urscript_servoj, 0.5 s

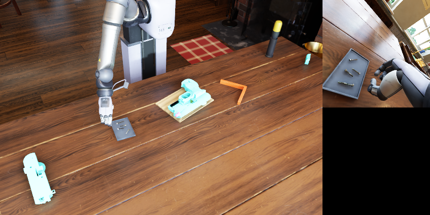R joints 137 25 -35 106 -52 18 45, 439 -453 41, 0 0 -100, 88 -47 0, 3, tips 14 28 91, 15 51 92, 6 36 62, -8 34 55. Torso joints 689. Base. Camera 1268 -709 884, -64 38 -67, 51 86 1
servoj([2.3910, 0.4302, -0.6088, 1.8563, -0.9142, 0.3179, 0.7888])
rq_move(245)
set_thumb([0.014, 0.028, 0.091])
set_index([0.015, 0.051, 0.092])
set_middle([0.006, 0.036, 0.062])
set_ring([-0.008, 0.034, 0.055])
set_torso([0.689])
set_base([0.000, 0.000, 0.0000])

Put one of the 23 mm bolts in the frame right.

servoj([2.3095, 0.4418, -0.5315, 1.8200, -0.9642, 0.3722, 0.7290])
rq_move(247)
set_thumb([0.014, 0.028, 0.090])
